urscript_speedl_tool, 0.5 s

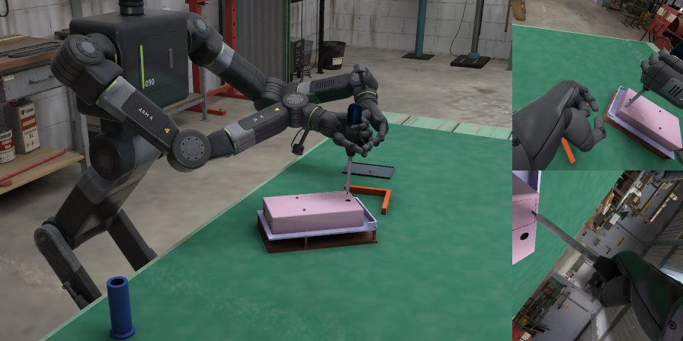R 245 496 1381, 27 14 -95, 95 14 28, 0, tips 16 43 122, 23 52 125, 7 51 123, -10 37 75, -23 36 72. L 277 548 1582, -55 61 -57, -79 -16 59, 2, tips 17 -34 106, 18 -60 108, 7 -43 74, -10 -40 66, -21 -39 59. Base. Camera 719, 0 37 93, 100 1 0

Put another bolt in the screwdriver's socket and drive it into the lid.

speedl(in_tool([0.002, 0.006, 0.006, 0.00, 0.00, 0.00]), a=5) # right
rq_move(255) # right
set_thumb([0.000, 0.000, 0.000]) # right
set_index([0.000, 0.000, 0.000]) # right
set_middle([0.000, 0.000, 0.000]) # right
set_ring([0.000, 0.000, 0.000]) # right
set_little([0.000, 0.000, 0.000]) # right
speedl(in_tool([0.000, 0.000, 0.000, 0.00, 0.00, 0.00]), a=5) # left
rq_move(248) # left
set_thumb([0.000, 0.000, 0.000]) # left
set_index([0.000, 0.000, 0.000]) # left
set_middle([0.000, 0.000, 0.000]) # left
set_ring([0.000, 0.000, 0.000]) # left
set_little([0.000, 0.000, 0.000]) # left
set_base([0.000, 0.000, 0.000])
